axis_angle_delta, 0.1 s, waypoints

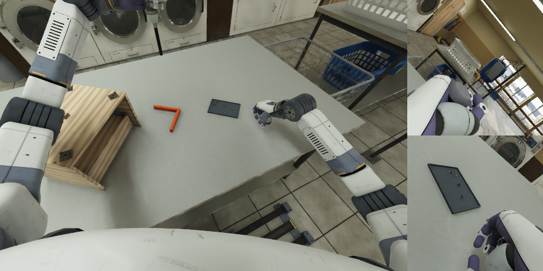R 615 -192 33, 6 3 -100, 91 42 7, 4, tips 17 33 106, 18 60 108, 6 43 75, -10 41 66, -21 39 59. L 629 133 472, -37 -93 0, -93 37 -6, 0, tips 34 -66 102, 20 -40 66, 6 -39 66, -9 -34 62, -22 -32 60. Base. Camera 123 6 584, 58 5 -81, 9 -100 0

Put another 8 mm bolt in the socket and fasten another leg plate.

right position: 3.2 3.7 -0.3; rotation: -0.05 0.00 -1.00 10.0; gripper: 0.4; thumb: 0.0 0.0 0.0; index: 0.0 0.0 0.0; middle: 0.0 0.0 0.0; ring: 0.0 0.0 -0.2; little: 0.1 0.0 -0.1
left position: 0.0 0.0 0.0; rotation: 0.92 -0.11 0.38 0.4; thumb: -0.1 -0.2 -0.2; index: 0.1 -0.7 -1.0; middle: 0.0 -0.8 -0.9; ring: -0.1 -1.0 -0.8; little: 0.0 -1.0 -1.2
base: 0.0 0.0 0.0
